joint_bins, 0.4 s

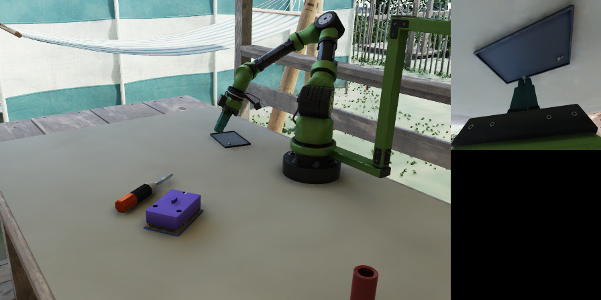R joints -33 -52 -111 120 -56 38 -41, 66 -397 40, 40 -17 -90, 41 91 1, 2. Camera 923 906 548, -53 -77 -35, -83 56 1

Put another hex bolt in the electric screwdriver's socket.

146 171 155 135 160 116 197 8
